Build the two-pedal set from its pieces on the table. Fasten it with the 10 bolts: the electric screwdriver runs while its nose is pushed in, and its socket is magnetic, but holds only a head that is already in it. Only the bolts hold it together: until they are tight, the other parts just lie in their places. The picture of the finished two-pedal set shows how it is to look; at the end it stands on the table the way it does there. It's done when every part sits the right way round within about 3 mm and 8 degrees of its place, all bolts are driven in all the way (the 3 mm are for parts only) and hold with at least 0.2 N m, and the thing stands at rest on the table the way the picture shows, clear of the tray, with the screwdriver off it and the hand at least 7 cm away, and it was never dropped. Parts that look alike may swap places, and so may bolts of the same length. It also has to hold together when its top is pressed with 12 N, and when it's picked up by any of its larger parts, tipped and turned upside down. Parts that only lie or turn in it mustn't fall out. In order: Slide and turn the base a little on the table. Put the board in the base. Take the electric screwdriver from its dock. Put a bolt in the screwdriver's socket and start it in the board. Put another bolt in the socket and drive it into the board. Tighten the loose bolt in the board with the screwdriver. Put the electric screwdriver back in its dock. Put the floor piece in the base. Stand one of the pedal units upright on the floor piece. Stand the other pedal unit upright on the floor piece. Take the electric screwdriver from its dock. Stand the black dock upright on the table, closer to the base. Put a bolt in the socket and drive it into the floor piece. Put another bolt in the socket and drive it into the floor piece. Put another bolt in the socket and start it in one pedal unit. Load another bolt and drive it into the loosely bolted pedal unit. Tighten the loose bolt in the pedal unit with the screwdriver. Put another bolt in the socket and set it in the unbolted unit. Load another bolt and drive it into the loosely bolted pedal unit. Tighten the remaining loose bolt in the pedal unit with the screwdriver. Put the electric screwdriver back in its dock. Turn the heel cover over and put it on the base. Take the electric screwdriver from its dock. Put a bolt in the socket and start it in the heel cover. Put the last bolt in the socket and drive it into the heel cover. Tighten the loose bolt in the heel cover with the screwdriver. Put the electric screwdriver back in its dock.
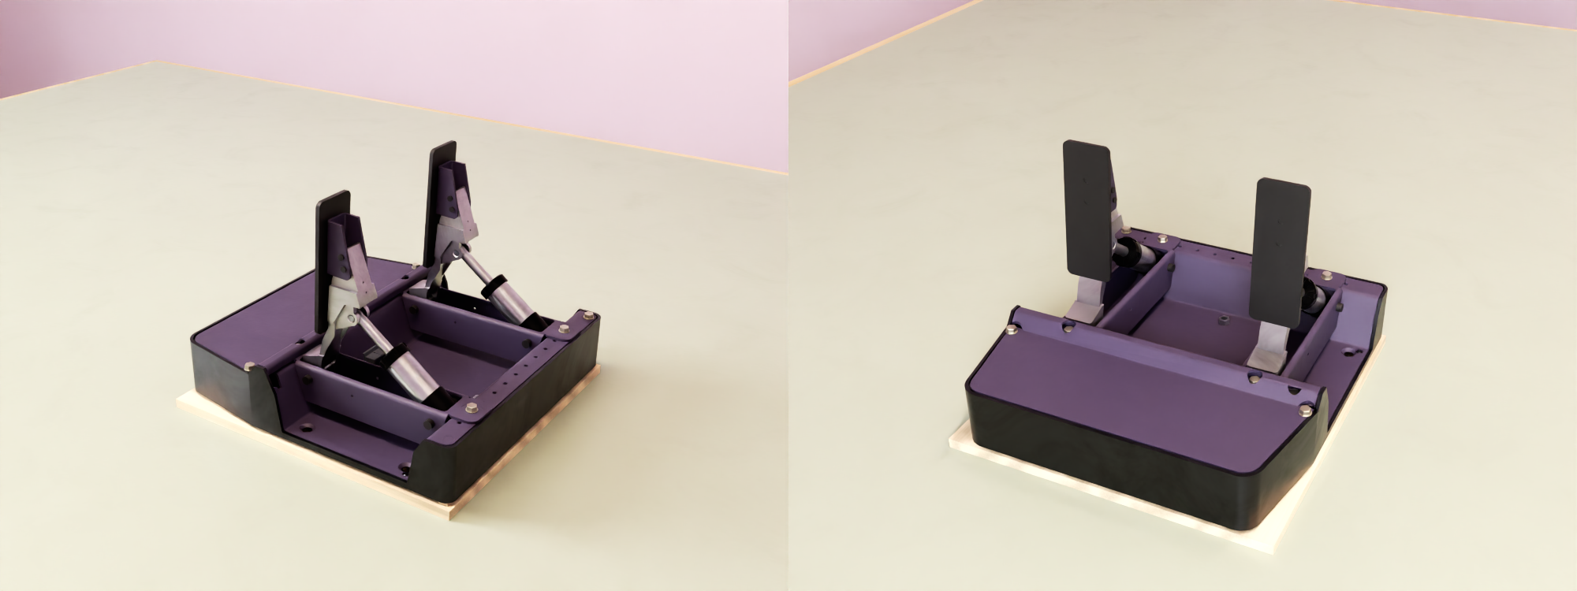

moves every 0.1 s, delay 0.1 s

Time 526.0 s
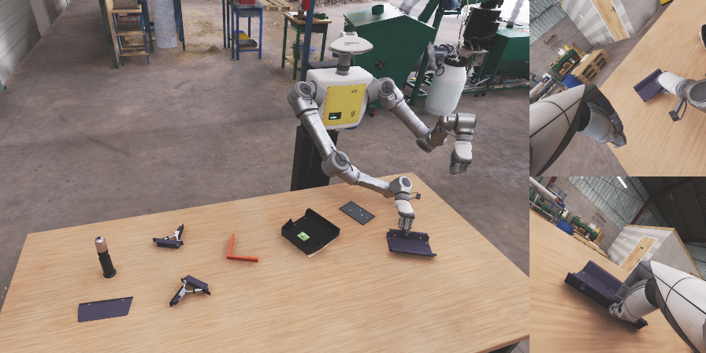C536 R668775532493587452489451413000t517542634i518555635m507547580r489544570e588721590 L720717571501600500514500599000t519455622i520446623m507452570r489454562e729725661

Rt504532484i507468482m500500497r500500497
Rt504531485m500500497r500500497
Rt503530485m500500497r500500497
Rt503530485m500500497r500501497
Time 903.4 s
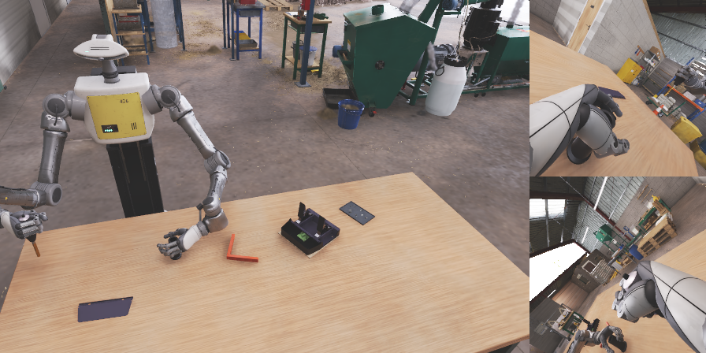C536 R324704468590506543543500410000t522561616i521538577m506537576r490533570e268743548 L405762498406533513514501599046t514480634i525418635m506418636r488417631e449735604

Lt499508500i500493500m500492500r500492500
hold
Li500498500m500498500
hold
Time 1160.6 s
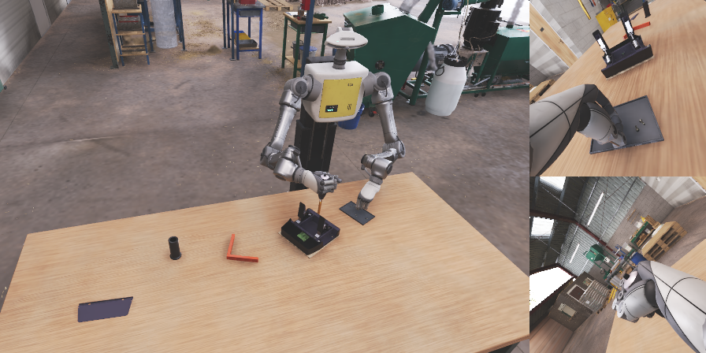C536 R578694519599499510510497401000t522561616i521538576m506537576r490533570e516734619 L625776575493600505556500583000t519455622i520443623m507451568r489454560e688746666

Rm499509487 Li501504498
hold
hold
Lt500496498
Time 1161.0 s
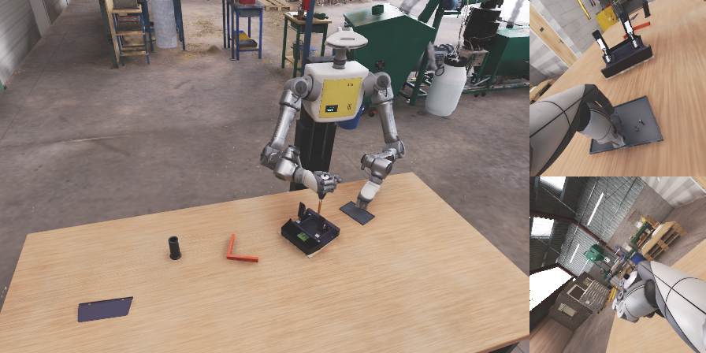C536 R578694519599499510510497401000t522561616i521538576m505537576r490533570e516734619 L625776575493600505556500583000t519455622i520443623m507451568r489454560e688746666

Lt500496498m500501501r500500501
Lt500496498
Rm500509487 Lt500496498
R500498502 L500497501
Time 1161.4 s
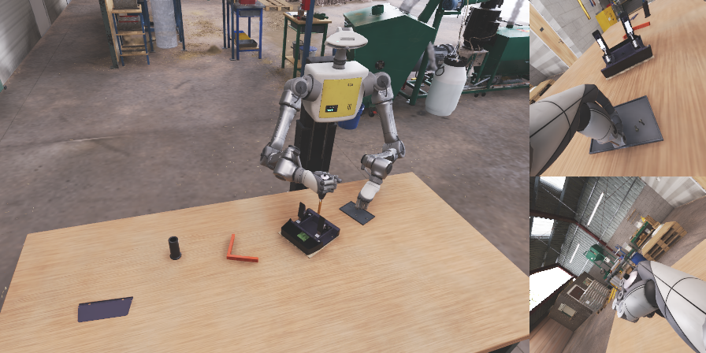C536 R578694519599499510510497401000t522561616i521538576m505537576r490533570e516734619 L625776575493600505556500583000t519454622i520443623m507452569r489454561e688746666

L500494501499500499500
R500499501 L499490500497501497500
L497487499495501494500
L496486497492502491500
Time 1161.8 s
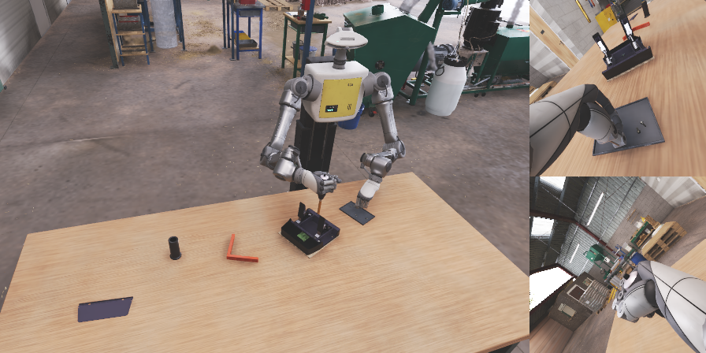C536 R578694519599499510510497401000t522561616i521538576m506537576r490533570e516734619 L625773574496600502557501582000t519455622i520443623m507452569r489454561e688745665

Rm501509487 L495487496489502489500
L494488496488502488500
L493488496488502487500
L493488496488503486500
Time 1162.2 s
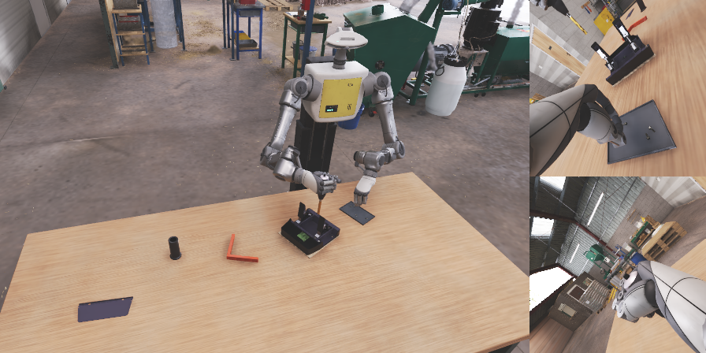C536 R578694519599499510510497401000t522561616i521538576m506537576r490533570e516734619 L623767571514598484560505580000t519454622i520443623m507452569r489454561e686745663

Ri501508485 L493488496488503486500
L494488496488503486500
L494488496487502486500
R505497505 L493488496487502486500
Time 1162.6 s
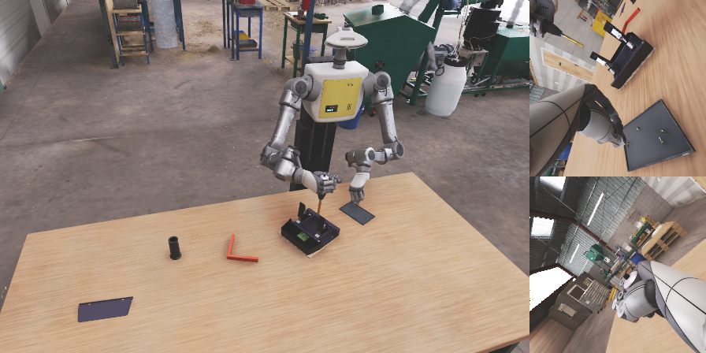C536 R578694519599499510510497401000t522561616i521538576m506537576r490533570e516734619 L621763569529590468563506577000t519454622i520443623m507452569r489454561e684744661

R511496509500499501500m500509487 L492489496488503486500
R520495516 L493490495488503486500
R530494522500499501500 L494490494488502486500
R539493528500498500500 L494490495488502487500
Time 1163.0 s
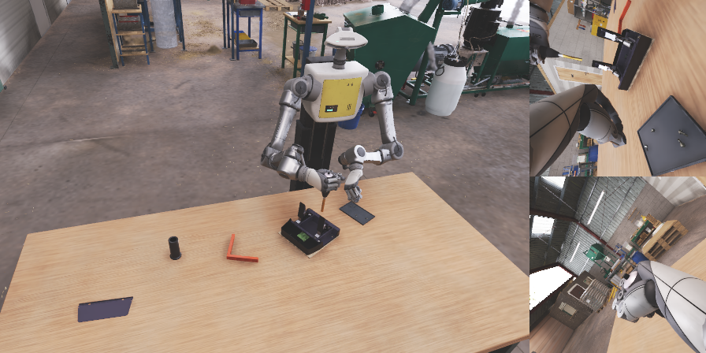C536 R584693523599500511511497401000t522561616i521538576m506537576r490533570e517736620 L618758566544575451568507573000t519454622i520443623m507452569r489454561e681743658

R544493531500498500500e523513507 L494490496488502486500
R546493533499498501500 L494489495488503486500
R546492533499497501500 L494489494488503486500
R545492533 L495490494489502486500
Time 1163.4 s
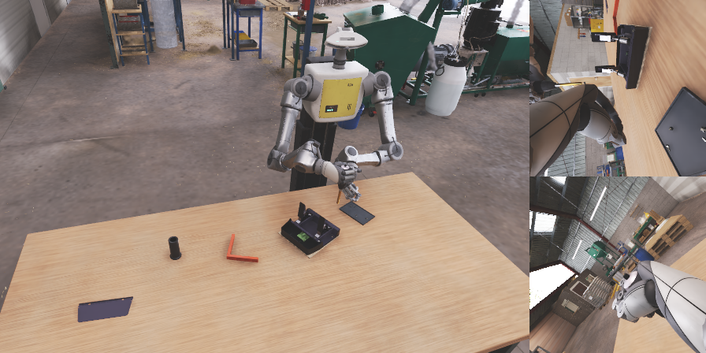C536 R605690537599500515515497401000t522561616i521538576m506537576r490533570e528742624 L615752562556553436572507569000t519454622i520443623m507452569r489454561e679741654

R545492533500498500500m499509487 L495490494489502486500
R545492534500497500500 L495491495489502487500e498492489
R545492533 L496492496490502489500
R542493531500498501500e525504505 L497494497493501492500
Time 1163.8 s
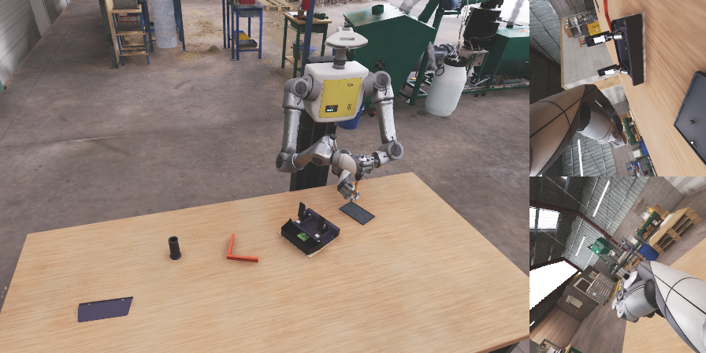C536 R621688548598499517517497402000t522561616i521538576m506537576r490533570e537746627 L613749560562533429574504567000t519454621i520443623m507452569r489454561e677739651

R538494529500498501500e511500500 L498496499496501494500
R527495522i501508484e499497496
R517497515 L500499500499500499500
R509498508m500509488e501499498
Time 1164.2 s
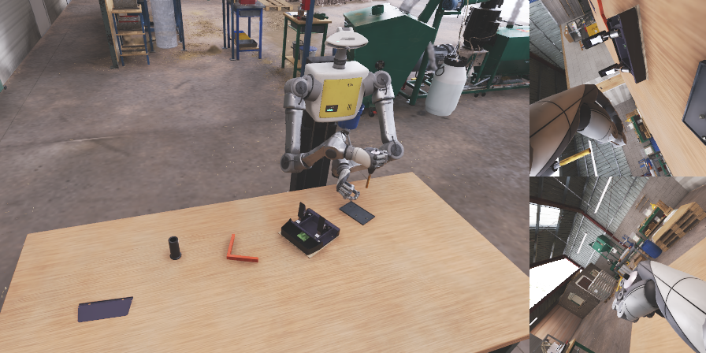C536 R636686558598499519519498402000t522561616i521538576m505537576r490533570e544747628 L612747559564524427575503566000t519454621i520443623m507452569r489454561e677738650

R504498504 L500499501
R501498502499499501500
hold
hold
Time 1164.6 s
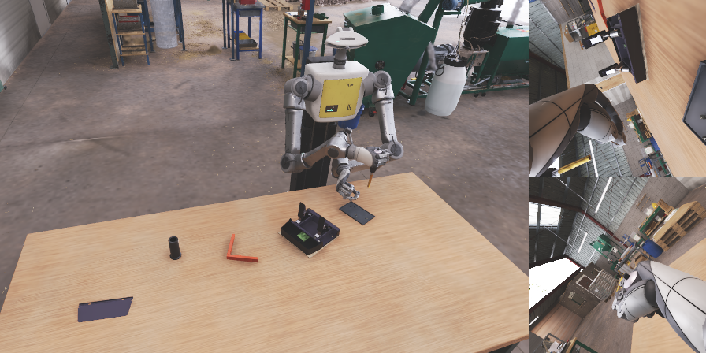C536 R637686559598500520520497402000t522561616i521538576m506537576r490533570e544747628 L612747559564524427575503566000t519454621i520443623m507452569r489454561e677738649

R500498501m501509487
hold
Lt501497499
hold
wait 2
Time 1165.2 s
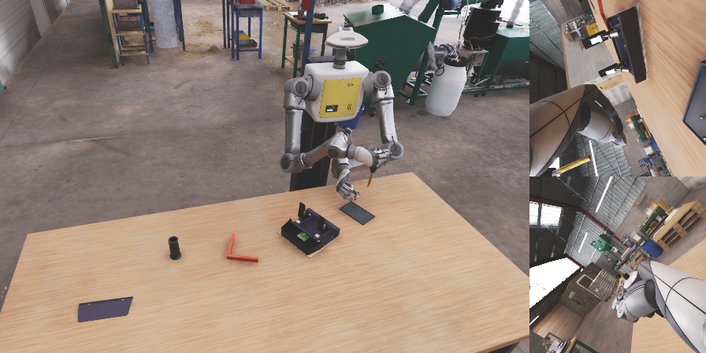C536 R637686558598500520520497402000t522561616i521538576m506537576r491533570e543746627 L612747559564524427575503566000t519454621i520443623m507452569r489454561e677738649

hold
hold
Rm500509487
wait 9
Rm499509488
hold
hold
hold
hold
hold
Rm500509487
Rr500511489
Lt501497499
Lt501497499
Lt501497499
Lt501497499
Rm501509488 Lt501497499
Lt501497499
Rr499511490 Lt501497499
Lt501497499
Lt501497499
Lt501497499
R500499502m500509487 Lt501497499
R497500504500498501500i500508484 L501499502500502500500t501497499
R494503506500495501500 L501499502500505500500t501497499
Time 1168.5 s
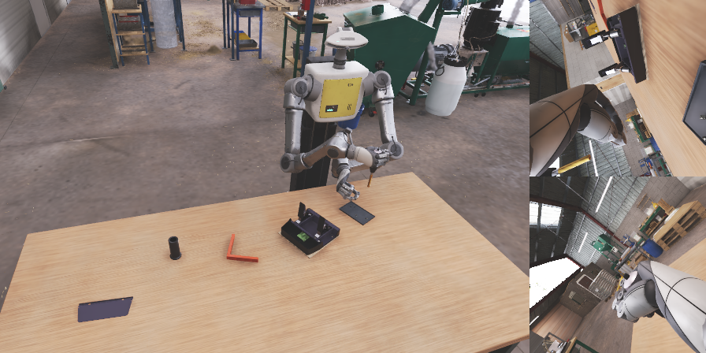C536 R637686559598499520520497402000t522561616i521538576m506537576r491533570e543747627 L612747559563524427575503566000t519454622i520443623m507452569r489454561e677738649

R491507508500490501500 L502499502500508500500t501497499
R488511510500486501500 L502499502500510500500t501497499
R484514512500483501500 L503500502499513500500t501497499
R483516512500482501500 L503499502499514500500t501497499
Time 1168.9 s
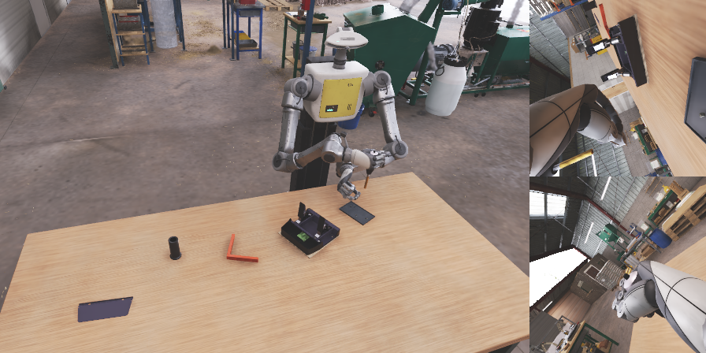C536 R633690563594499535535498406000t522561616i521538576m506537576r490533570e533744625 L613747559554524420583503556000t519454622i520443623m507452569r489454561e683736650

R484517511499482501500 L503499502500515500500t501497499i500505498
R486516510499484500500m499509487 L503499502500515500500t501497499e529485499
R489514509499488500500 L503499502500514500500t501497499
R493512506499492501500 L503499501500511500500t500496499i501504498
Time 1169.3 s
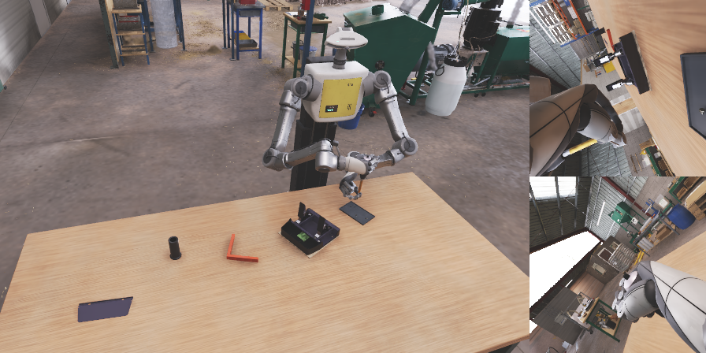C536 R626698568583498555555498417000t522561616i521538576m506537576r490533570e520739623 L613747559536524410593503538000t519454622i520444623m507452569r489454561e694732650

R497508504r499511489 L502499501500508501500
R500505503 L501498501500505501500
Ri501508484 L501498501
Lm500500501
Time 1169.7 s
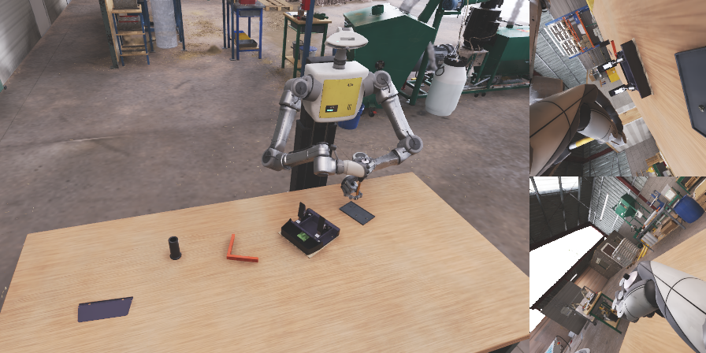C536 R625702569580499559559498420000t522561616i521538576m505537576r490533570e519739623 L613747559527524407596503528000t519454622i520444623m507452569r489454561e701729651

Rm500509488
Lr500501501
hold
hold
hold
hold
Rm501509487
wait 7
Rm500509487r498511490
hold
hold
hold
Rr499511490
hold
Ri502508484 L500497501
L500494502500498500500
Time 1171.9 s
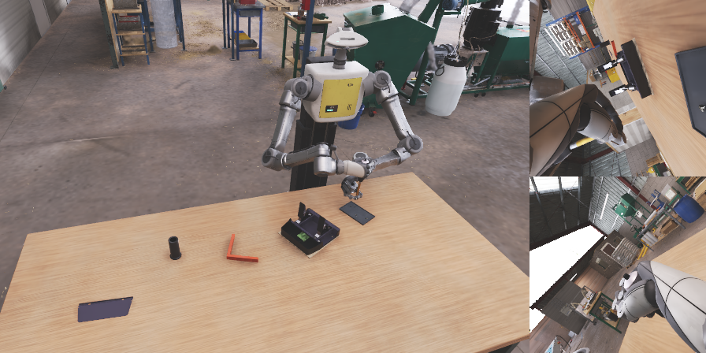C536 R625702569580499559559498420000t522561616i521538576m506537576r490533570e519739623 L613747559527524407596503528000t519454622i520444623m507452570r489455562e701729651

Rm499509488 L499492502500497500500
L498491502500497500500
hold
L500497501
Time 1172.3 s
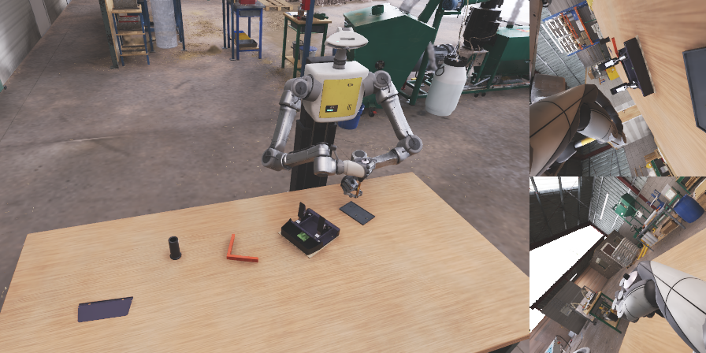C536 R625702569580499560559498420000t522561616i522538576m506537576r490533570e519739623 L612744559530524408595503531000t519454622i520444623m507452570r489455562e699729650

Ri501508485r500511489
hold
Rm500509487
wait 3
L500498501
Rr499511490
hold
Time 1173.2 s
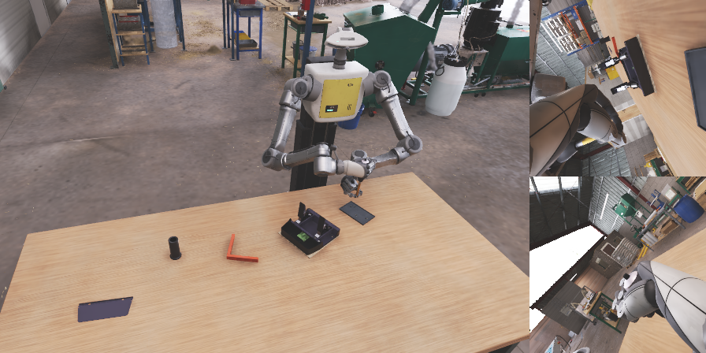C536 R625702569580499559559498420000t522561616i521538576m506537576r491533570e519739623 L612744559530524408595503532000t519454622i520444623m507452570r489455562e699728649

L500498501499496500500
Ri500508484 L499497501499490500500
L499498501500492500500
Rm500509487 L500498501500502500500
